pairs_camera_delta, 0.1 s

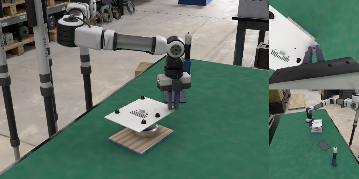R 140 60 1249, 2 92 40, 97 -11 20, 14. Base. Camera 670, -1 -92 -40

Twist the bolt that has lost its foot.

position x=+0 y=-2 z=-1 rotation rx=+0.6 ry=+26.2 rz=+11.1
